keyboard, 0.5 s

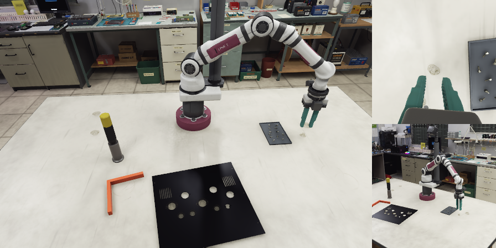R 492 610 749, 3 100 0, -99 3 17, 23. Camera 675, -2 62 78, 100 3 0

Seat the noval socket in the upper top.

> d2 f22 e24 j1
